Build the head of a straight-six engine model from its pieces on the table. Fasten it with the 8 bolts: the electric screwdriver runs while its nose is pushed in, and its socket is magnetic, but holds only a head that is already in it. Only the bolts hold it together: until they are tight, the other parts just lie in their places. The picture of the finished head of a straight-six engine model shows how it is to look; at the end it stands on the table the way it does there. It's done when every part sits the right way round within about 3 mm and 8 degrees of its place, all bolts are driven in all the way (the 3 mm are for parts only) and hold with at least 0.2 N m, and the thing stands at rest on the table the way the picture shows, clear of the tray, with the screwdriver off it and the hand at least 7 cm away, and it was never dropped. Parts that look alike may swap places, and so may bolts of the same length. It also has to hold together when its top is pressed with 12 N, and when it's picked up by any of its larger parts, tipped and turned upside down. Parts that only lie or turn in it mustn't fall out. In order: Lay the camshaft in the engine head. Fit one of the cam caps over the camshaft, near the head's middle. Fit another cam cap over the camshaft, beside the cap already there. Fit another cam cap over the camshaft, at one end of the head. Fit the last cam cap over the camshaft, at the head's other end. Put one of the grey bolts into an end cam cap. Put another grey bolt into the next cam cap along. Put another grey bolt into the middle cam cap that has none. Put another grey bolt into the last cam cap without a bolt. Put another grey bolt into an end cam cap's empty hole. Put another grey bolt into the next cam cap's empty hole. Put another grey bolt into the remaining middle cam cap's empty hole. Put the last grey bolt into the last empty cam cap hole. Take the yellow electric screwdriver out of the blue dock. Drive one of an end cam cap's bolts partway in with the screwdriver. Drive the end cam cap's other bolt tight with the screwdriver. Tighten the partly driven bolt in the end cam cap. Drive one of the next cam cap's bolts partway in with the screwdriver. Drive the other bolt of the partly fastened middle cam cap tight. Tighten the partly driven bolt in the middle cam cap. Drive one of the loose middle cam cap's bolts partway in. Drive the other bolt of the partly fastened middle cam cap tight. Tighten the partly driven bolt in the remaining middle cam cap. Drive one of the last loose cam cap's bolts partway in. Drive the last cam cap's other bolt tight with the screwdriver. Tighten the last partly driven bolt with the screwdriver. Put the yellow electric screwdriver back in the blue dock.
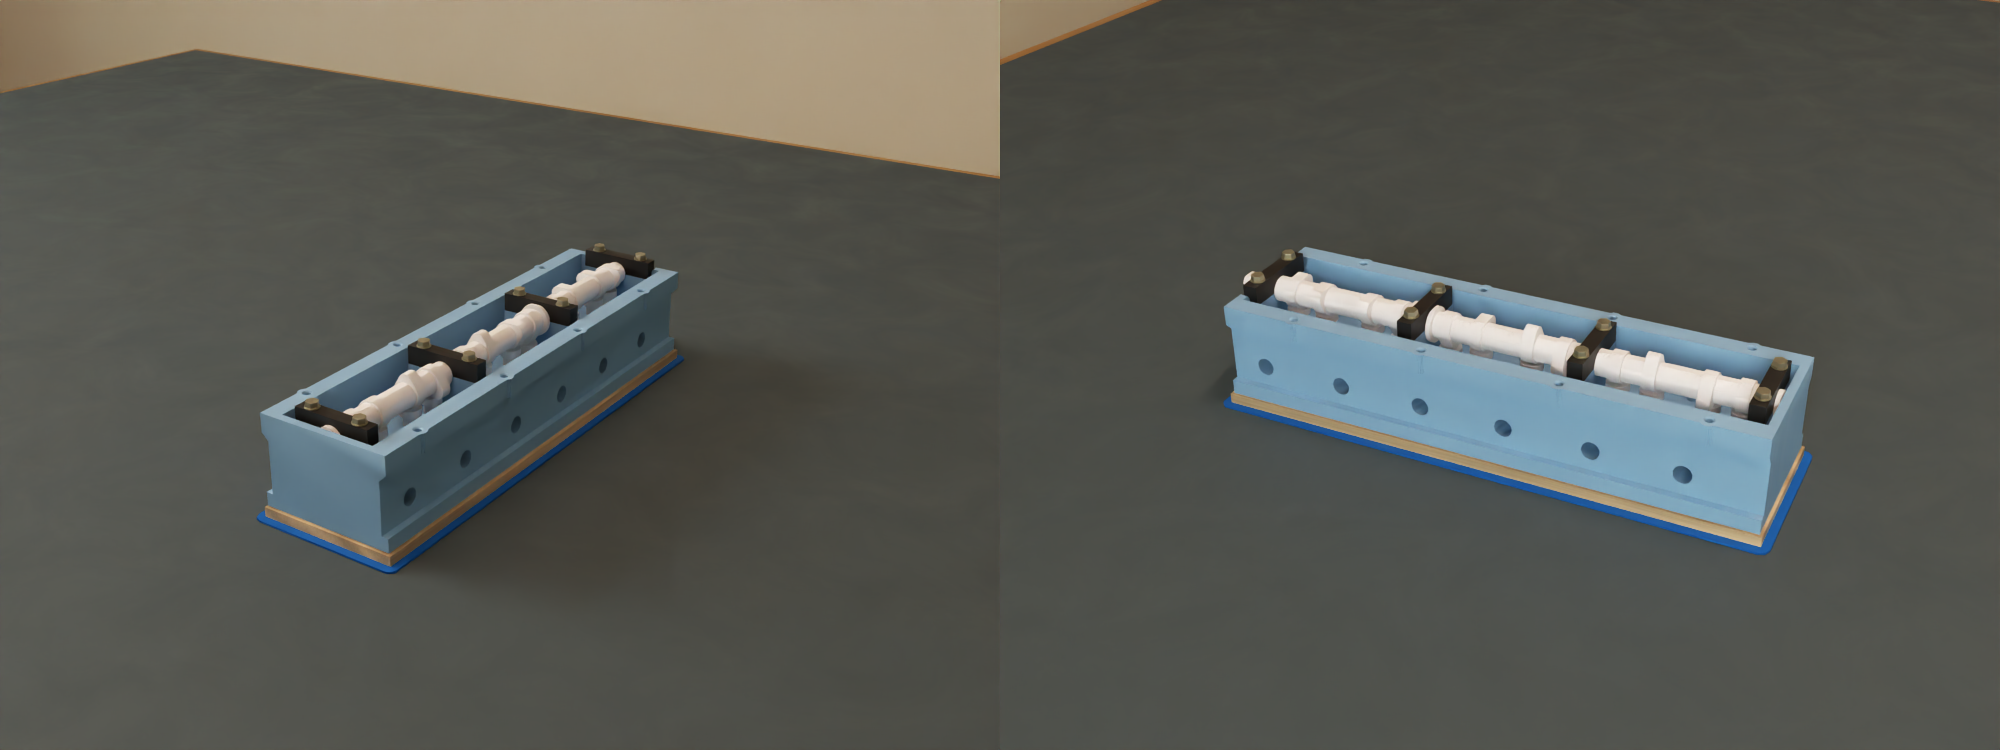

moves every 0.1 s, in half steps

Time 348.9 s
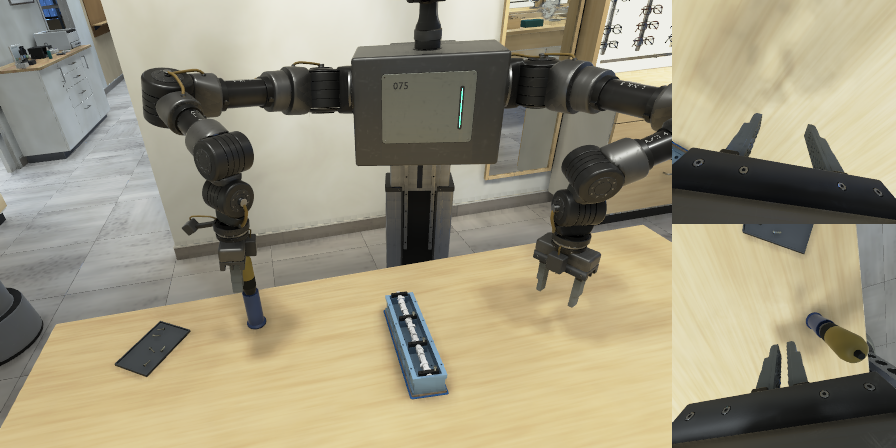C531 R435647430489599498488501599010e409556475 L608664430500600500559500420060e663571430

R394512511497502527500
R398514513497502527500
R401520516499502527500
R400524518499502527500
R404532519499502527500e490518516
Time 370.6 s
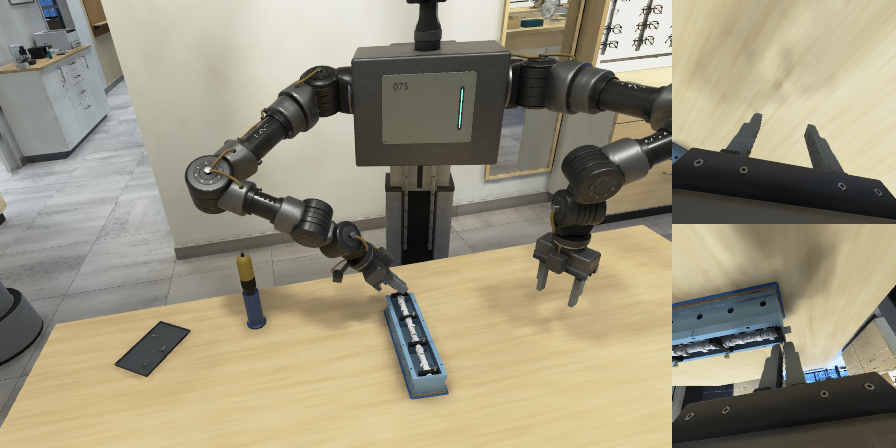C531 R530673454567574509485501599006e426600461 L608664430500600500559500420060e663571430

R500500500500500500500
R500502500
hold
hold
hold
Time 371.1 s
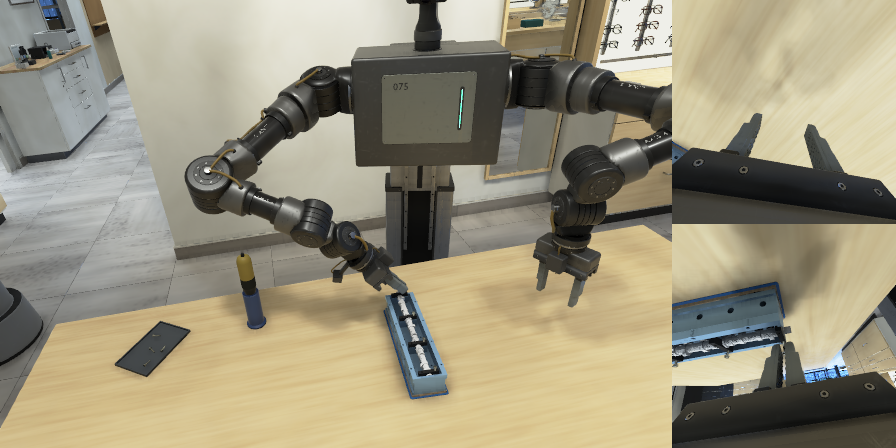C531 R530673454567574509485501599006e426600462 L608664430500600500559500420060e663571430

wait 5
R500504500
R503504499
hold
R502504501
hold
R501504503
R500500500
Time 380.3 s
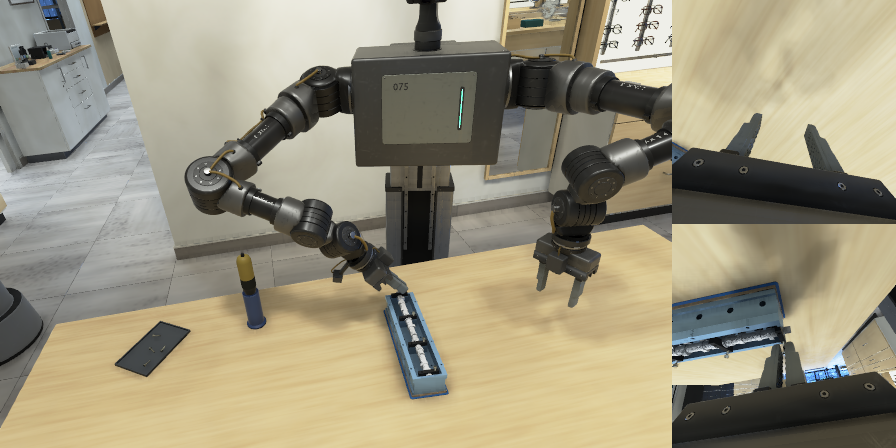C531 R530673454567573508486502599006e425601462 L608664430500600500559500420060e663571430

hold
hold
hold
hold
hold
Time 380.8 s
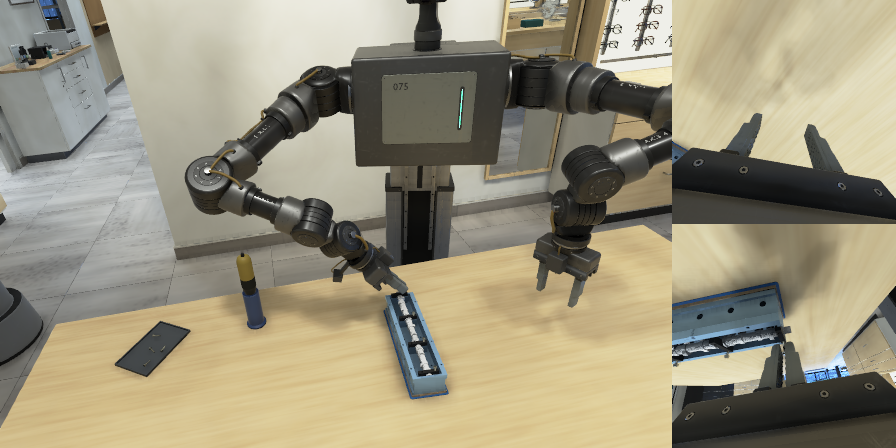C531 R530673454567574508486502599006e426601462 L608664430500600500559500420060e663571430

hold
hold
R499502502
R499504502
hold
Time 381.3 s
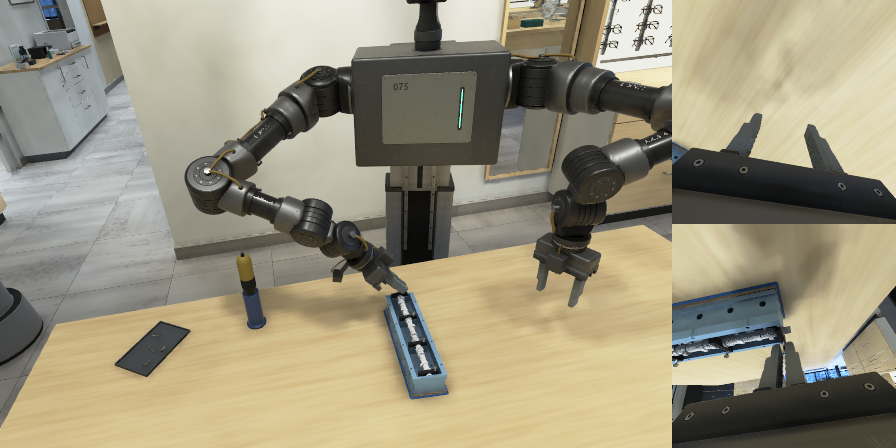C531 R530673454567574508486502599006e425601462 L608664430500600500559500420060e663571430

R500504500
hold
hold
hold
hold
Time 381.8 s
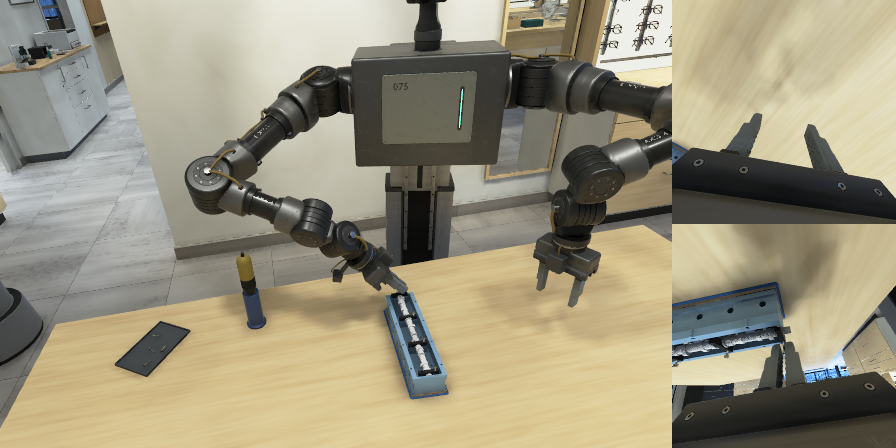C531 R530673454567574508486502599006e425601462 L608664430500600500559500420060e663571430

hold
hold
hold
hold
hold
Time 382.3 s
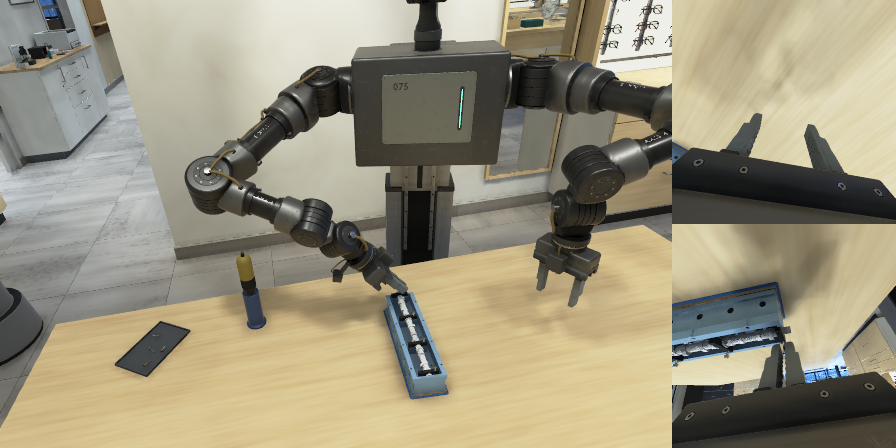C531 R530673454567574508486502599006e425601462 L608664430500600500559500420060e663571430

hold
hold
hold
hold
hold
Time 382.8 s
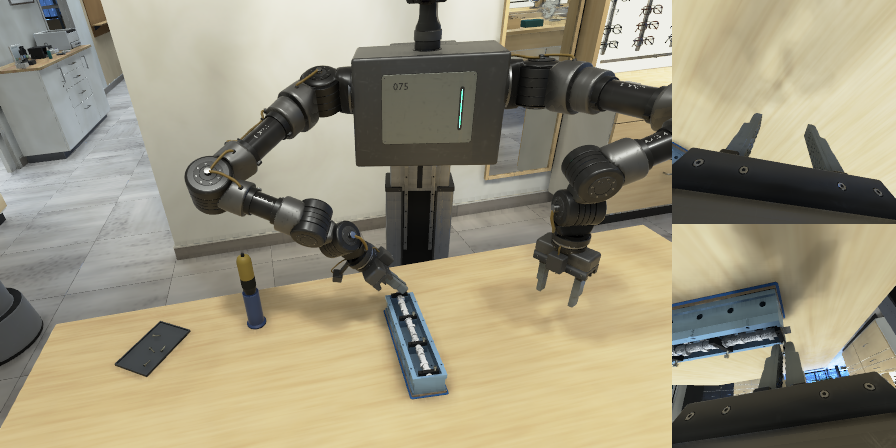C531 R530673454567574508486502599006e425601462 L608664430500600500559500420060e663571430

hold
hold
hold
hold
hold
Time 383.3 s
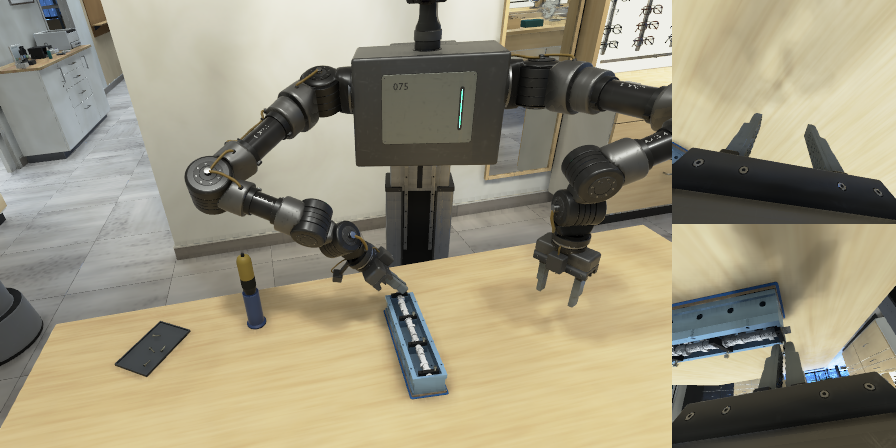C531 R530673454567574508486502599006e425601462 L608664430500600500559500420060e663571430

hold
hold
hold
R498504499
hold
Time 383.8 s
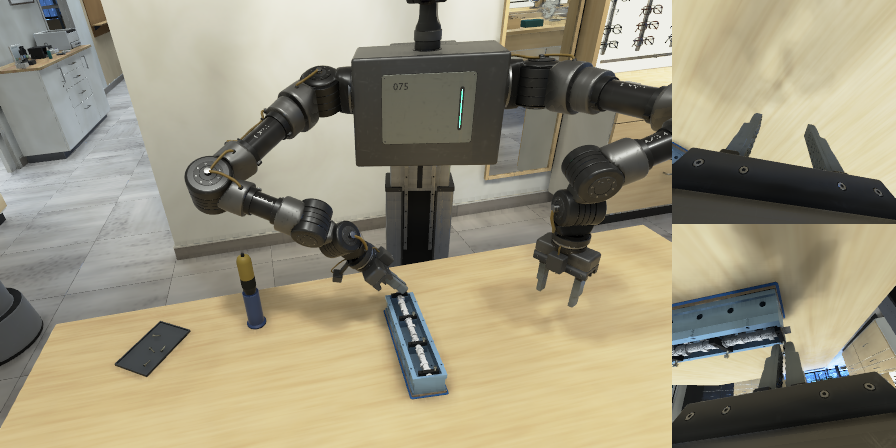C531 R530673454567574508486502599006e425601462 L608664430500600500559500420060e663571430

R497504501
R498504499
hold
R500500500500500500500
R500502500
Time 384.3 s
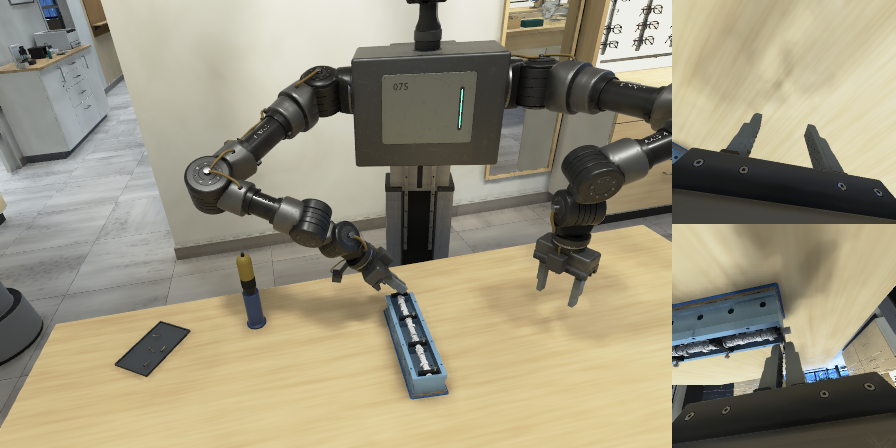C531 R529673454567574508486502599006e425601462 L608664430500600500559500420060e663571430

hold
hold
hold
hold
hold
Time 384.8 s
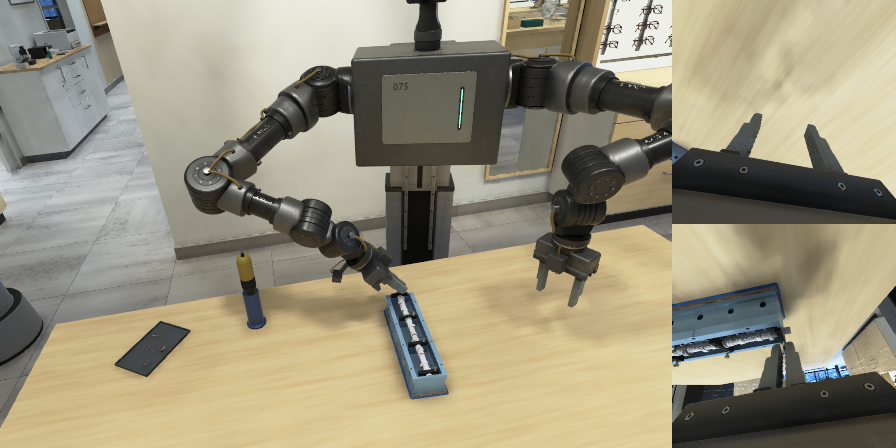C531 R529673454567573508486502599006e425601462 L608664430500600500559500420060e663571430

hold
hold
hold
hold
R500504500501500503500
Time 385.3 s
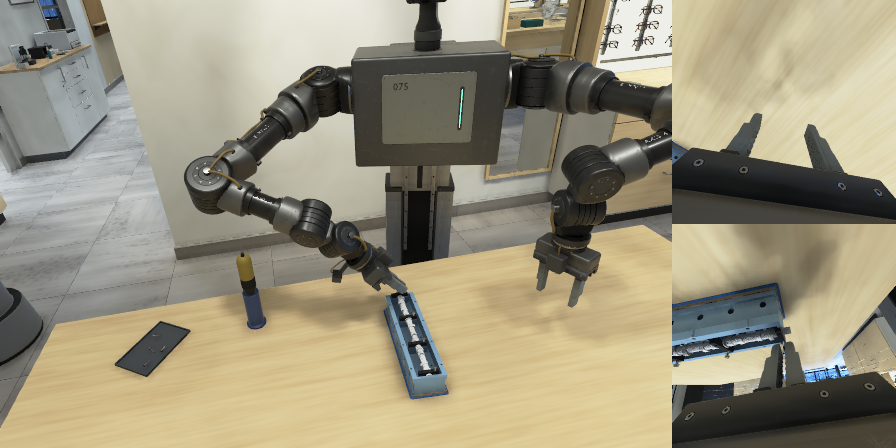C531 R529673454567573508486502599006e425601462 L608664430500600500559500420060e663571430

R503504499
R500500500500500500500
R502502501
R502502501
hold
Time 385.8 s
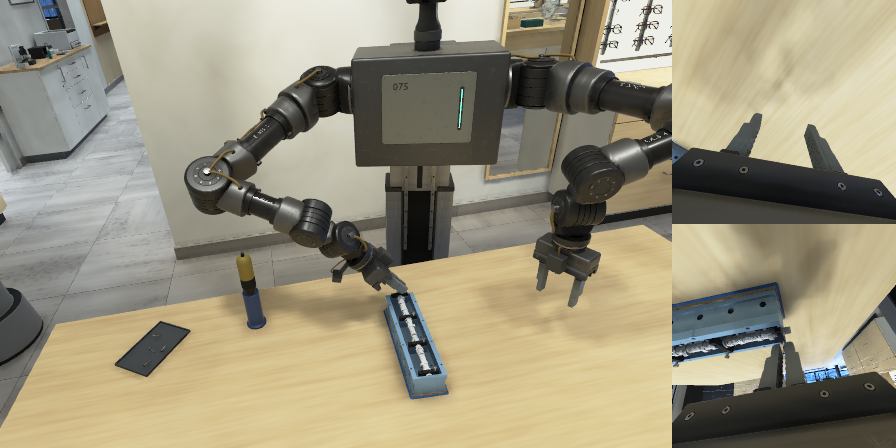C531 R529673454567574508486502599006e425601462 L608664430500600500559500420060e663571430

hold
hold
hold
hold
hold
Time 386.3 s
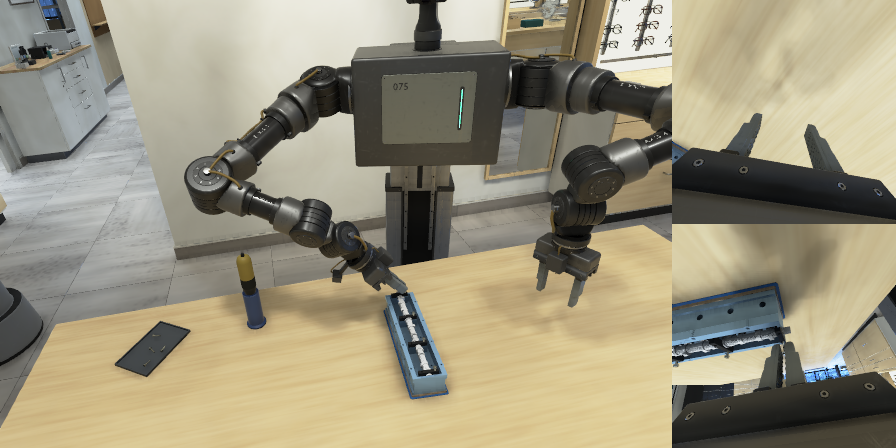C531 R529673454567573508486502599006e425601462 L608664430500600500559500420060e663571430

hold
R502504501499500502500
hold
R501502503
R501498503
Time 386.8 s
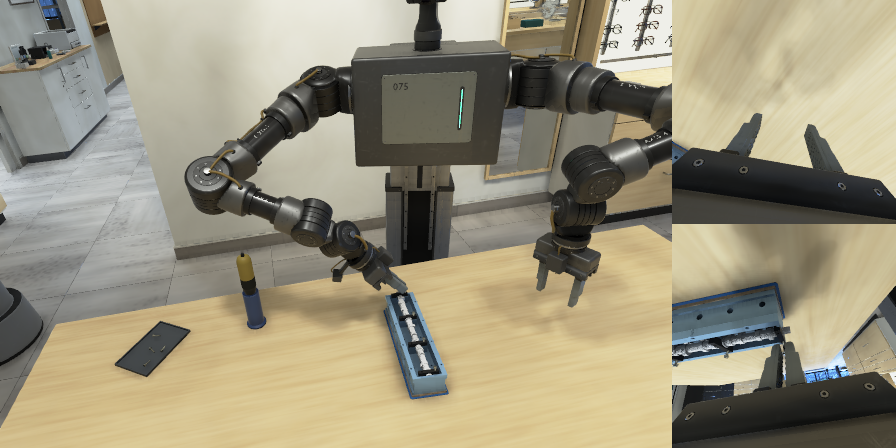C531 R529673455567574508486502599006e425601462 L608664430500600500559500420060e663571430

R500494500
R501492498
R499490497
hold
R501494498
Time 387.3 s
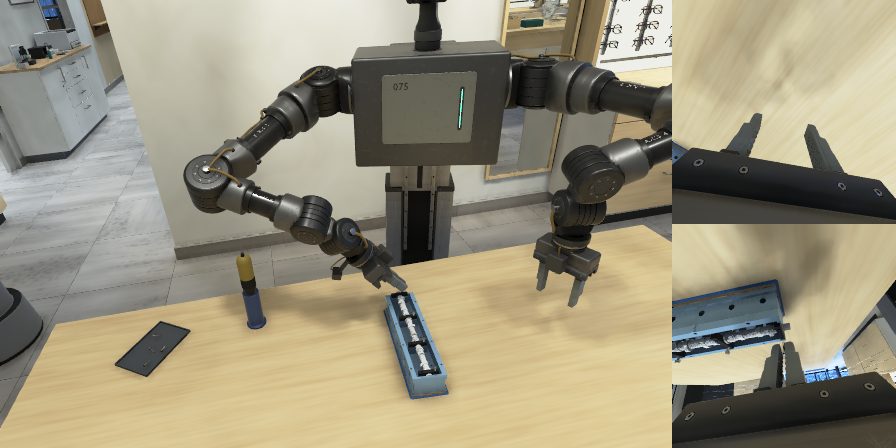C531 R529671454567574508486502599006e425600462 L608664430500600500559500420060e663571430

hold
R500498500
hold
hold
hold
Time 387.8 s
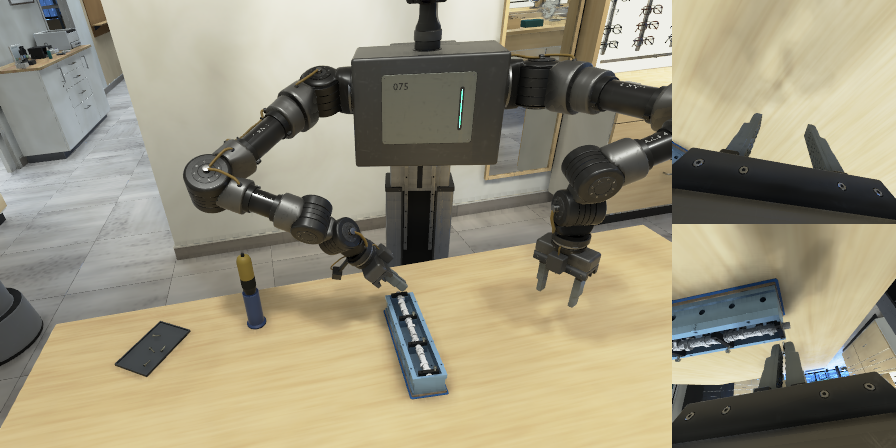C531 R529671454567574508486502599006e425600462 L608664430500600500559500420060e663571430

hold
hold
hold
hold
hold
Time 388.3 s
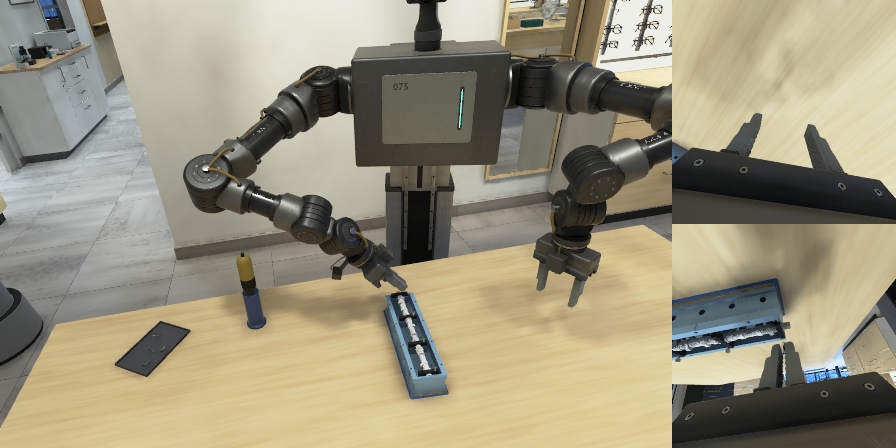C531 R529671454567574508486502599006e425600462 L608664430500600500559500420060e663571430

hold
hold
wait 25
R500502500
R500504500
R502506501
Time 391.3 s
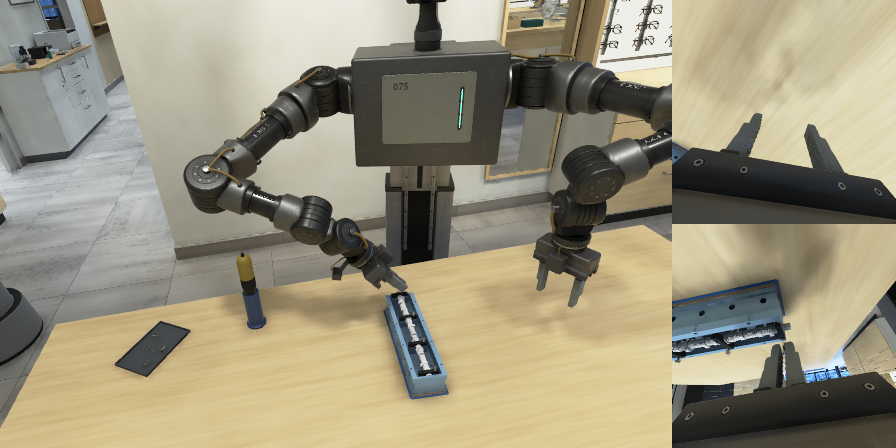C531 R529672454567574508486502599006e425600462 L608664430500600500559500420060e663571430

R502508501
R500508500
R500506500
R500506500
R500506500
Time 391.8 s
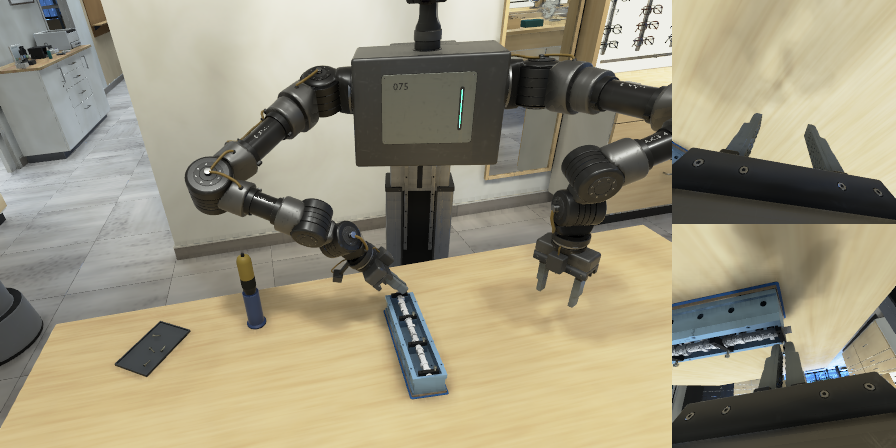C531 R530673454567574508486502599006e426601462 L608664430500600500559500420060e663571430

hold
R500500500500500500500
hold
hold
R499500502
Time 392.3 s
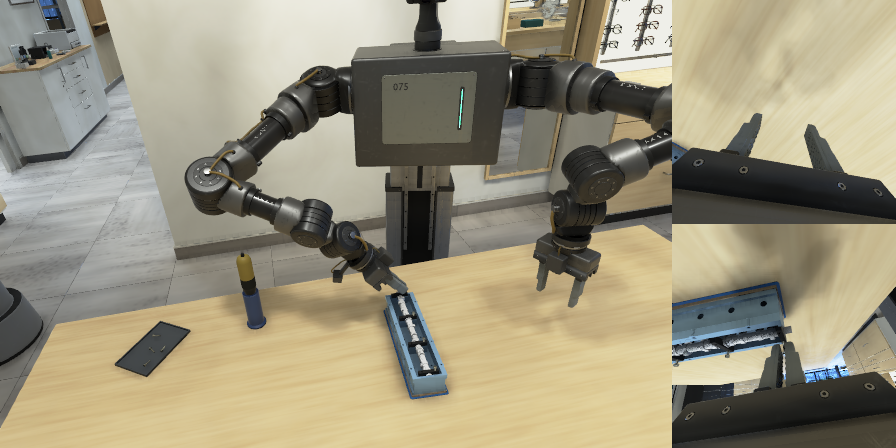C531 R530673454567574508486502599006e425601462 L608664430500600500559500420060e663571430

hold
hold
hold
hold
hold
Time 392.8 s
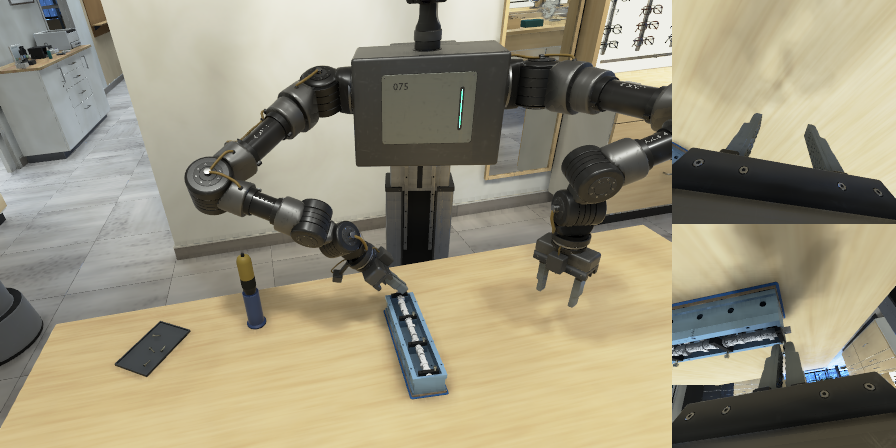C531 R530673454567574508486502599006e425601462 L608664430500600500559500420060e663571430

hold
R500502500501500503500
hold
hold
hold
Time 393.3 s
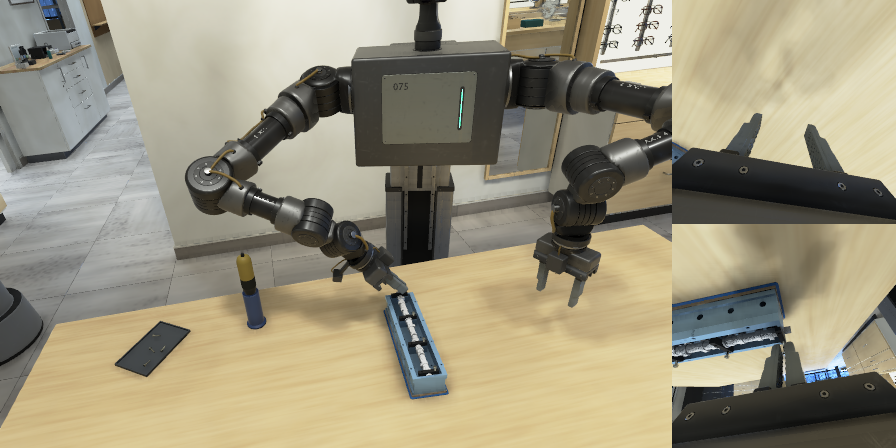C531 R530673454566574509486501599006e426601462 L608664430500600500559500420060e663571430

hold
hold
hold
hold
hold
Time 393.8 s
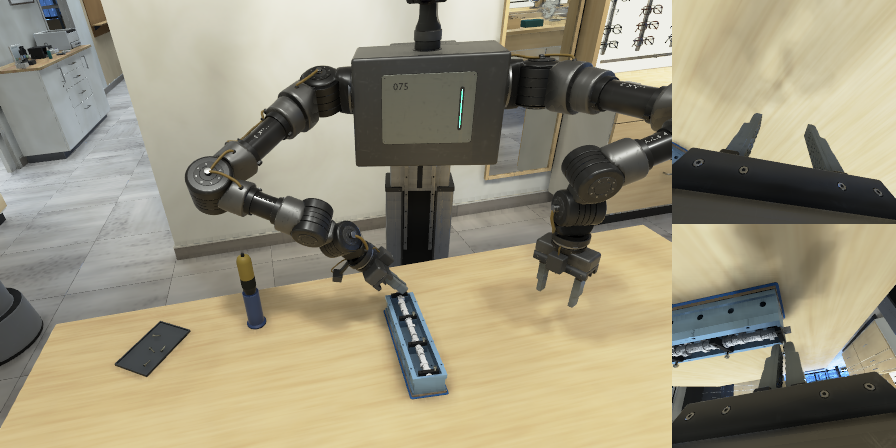C531 R530673454567574509486501599006e426601462 L608664430500600500559500420060e663571430

hold
hold
hold
hold
R501502498
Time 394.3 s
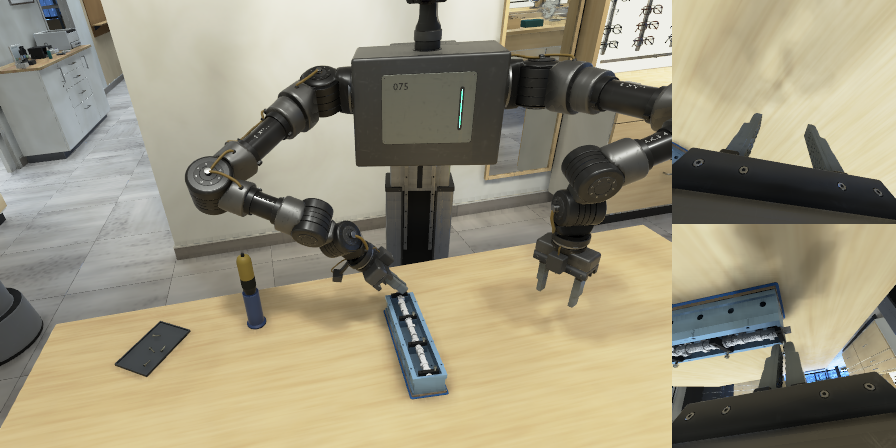C531 R530673454567574509486501599006e426601462 L608664430500600500559500420060e663571430

hold
hold
R502502501
hold
hold
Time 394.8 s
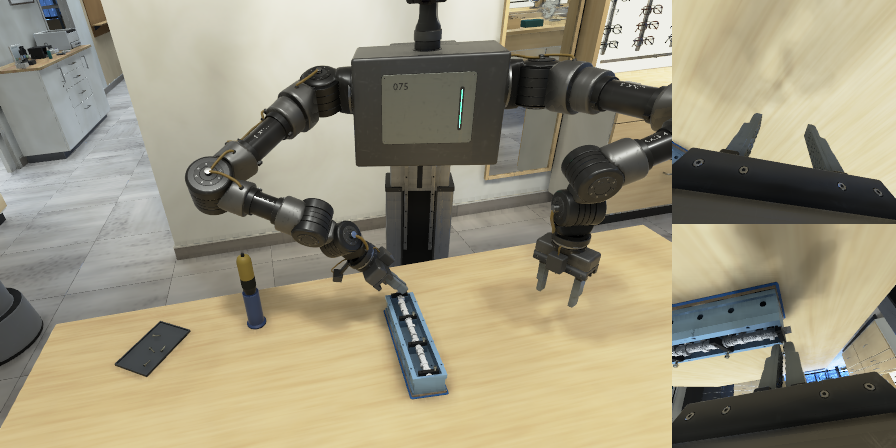C531 R530673454566574509486501599006e426601462 L608664430500600500559500420060e663571430

R499502502
hold
hold
hold
hold
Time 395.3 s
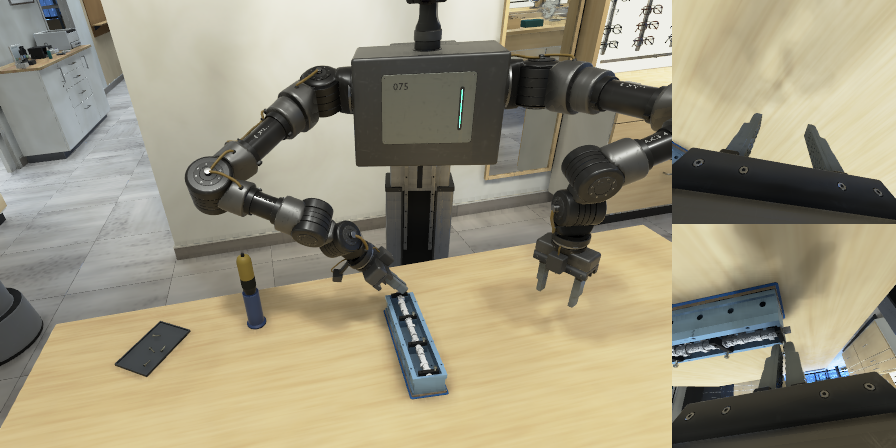C531 R530673454567574509486501599006e426601462 L608664430500600500559500420060e663571430

hold
hold
hold
hold
R500504500
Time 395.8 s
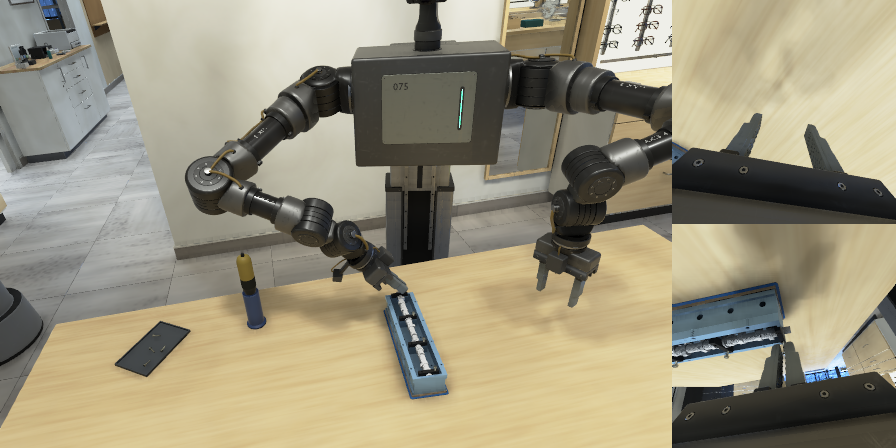C531 R530673454566574509486501599006e426601462 L608664430500600500559500420060e663571430

hold
R498504499
R499504497
hold
hold
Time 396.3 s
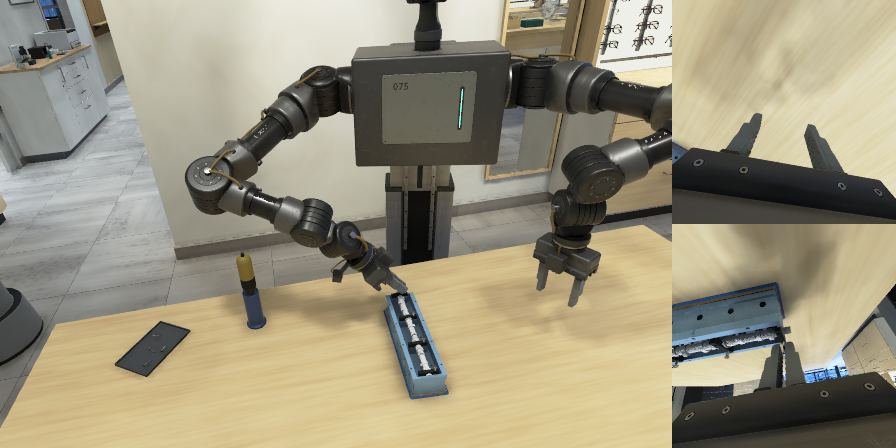C531 R529673454567574509485501599006e426601462 L608664430500600500559500420060e663571430

R501504496
R503504497
R500502500500500500500
R498502499
hold
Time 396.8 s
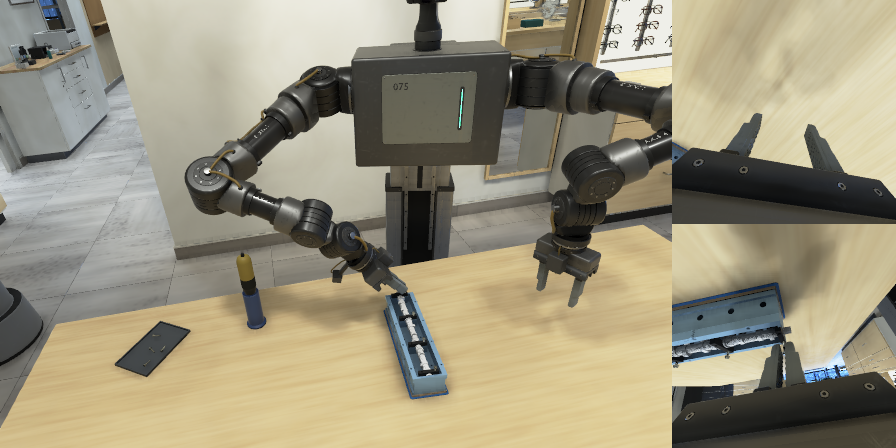C531 R529673454567574509485501599006e425601462 L608664430500600500559500420060e663571430

hold
hold
hold
hold
hold
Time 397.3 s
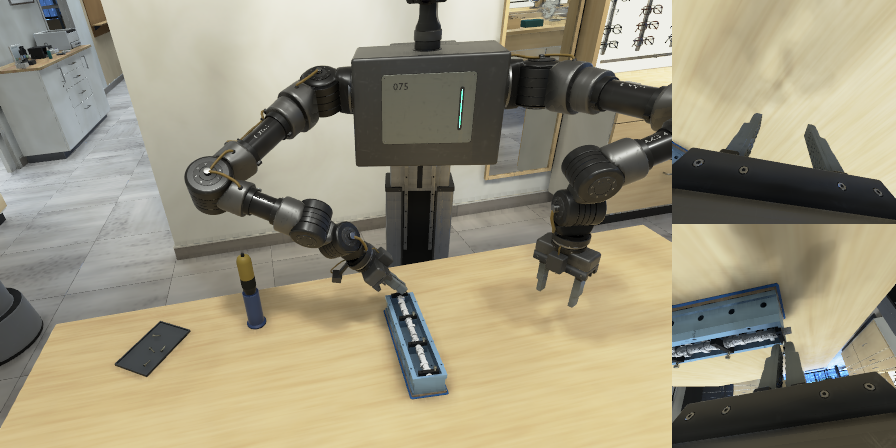C531 R529673454567574509485501599006e425601462 L608664430500600500559500420060e663571430

hold
hold
R503502499
R506502500
R508502501
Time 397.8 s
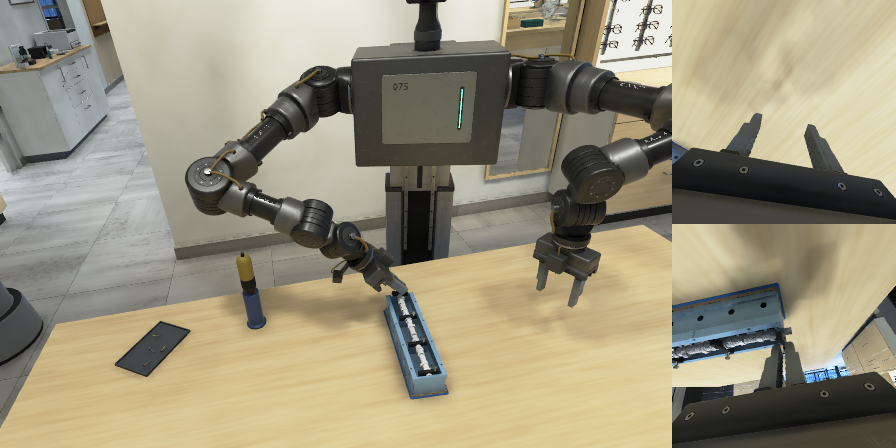C531 R529673454567574509485501599006e426601462 L608664430500600500559500420060e663571430

R505500504
R503500503
R501500503500500500500
R499500502
R498500499
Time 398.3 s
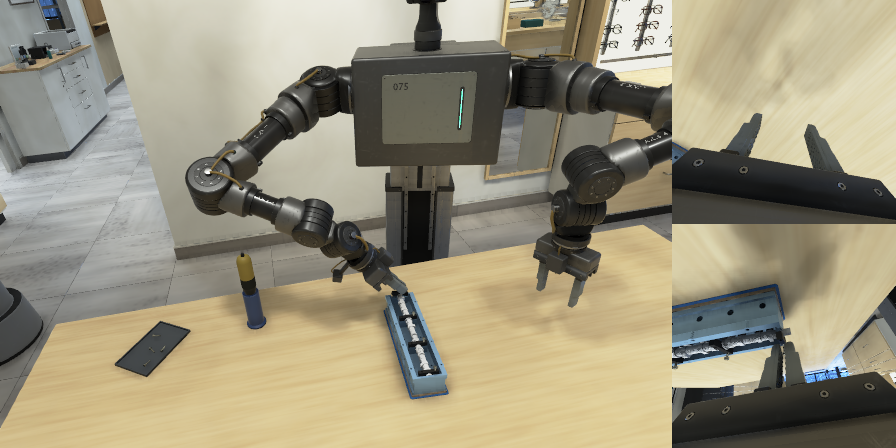C531 R529673454566575509486501599006e426601462 L608664430500600500559500420060e663571430

hold
hold
hold
hold
hold
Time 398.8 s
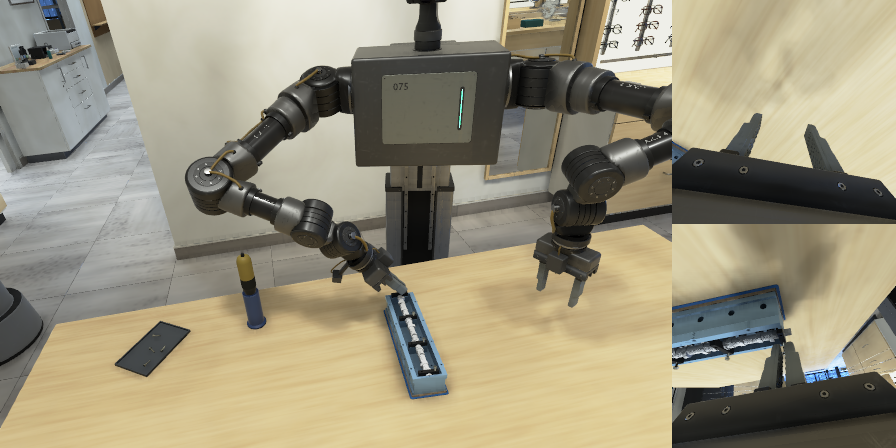C531 R529673454566574509486501599006e426601462 L608664430500600500559500420060e663571430

hold
hold
hold
hold
hold
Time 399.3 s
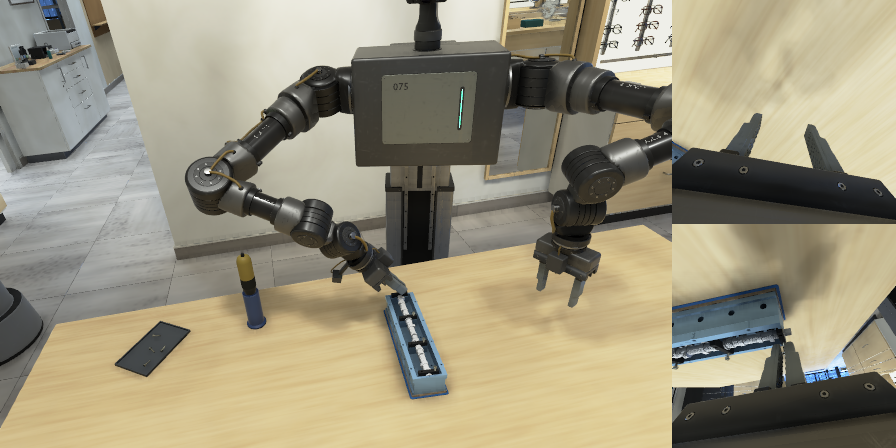C531 R529673454566574509486501599006e426601462 L608664430500600500559500420060e663571430

hold
R503502499
R503504499
R503504499
hold
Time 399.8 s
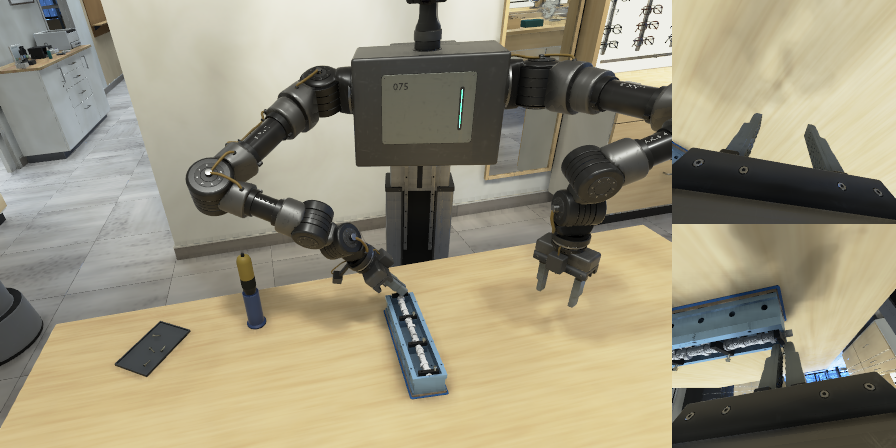C531 R529674454566574509486501599006e426602462 L608664430500600500559500420060e663571430

hold
hold
hold
hold
hold
hold
hold
hold
R504500501
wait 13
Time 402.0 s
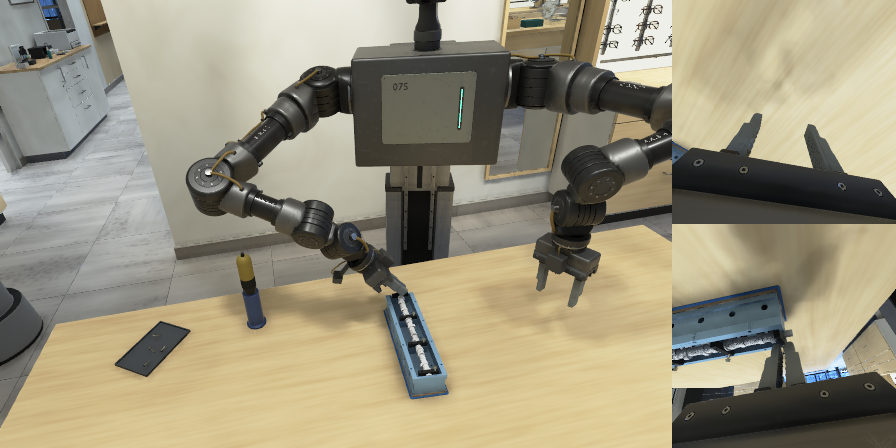C531 R529674454566575509486501599006e426601462 L608664430500600500559500420060e663571430

hold
R506500502
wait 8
R506500502501500498515
R506500502501500498505
hold
hold
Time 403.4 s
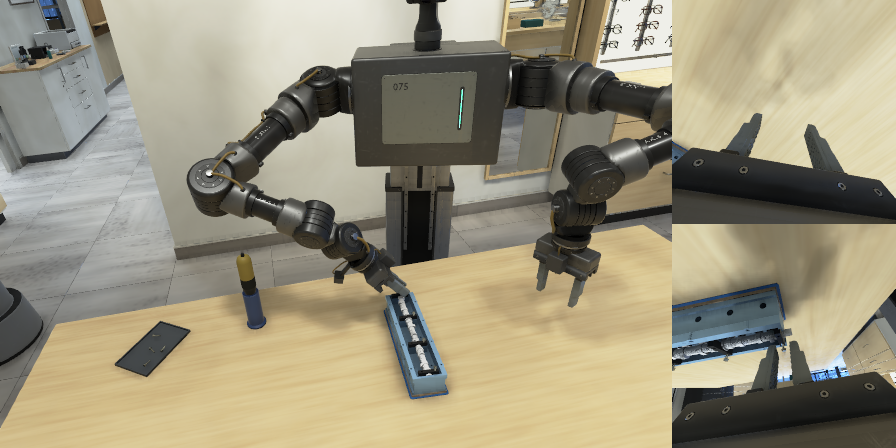C531 R530674454566574509486501599011e427602461 L608664430500600500559500420060e663571430

hold
R498500499
hold
hold
hold
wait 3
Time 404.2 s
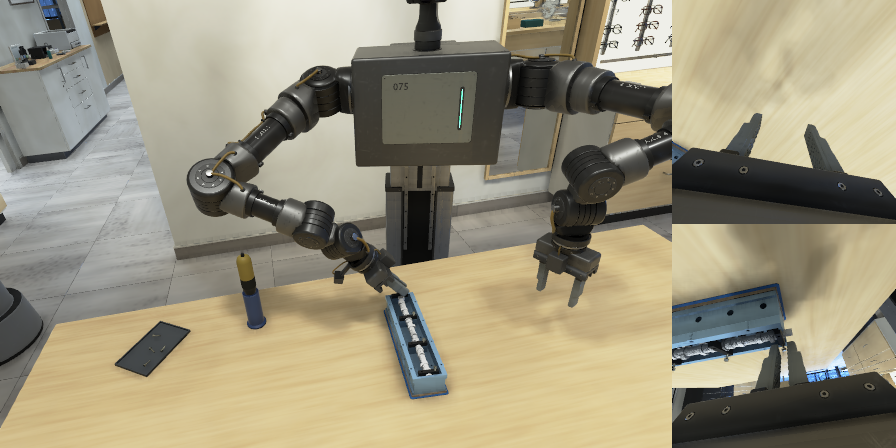C531 R530674454566574509486501599011e426602462 L608664430500600500559500420060e663571430

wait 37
R500496500
R500490500 L500502500
R500482500e499480502
R500474500
R500468500e501466503 Le496490499
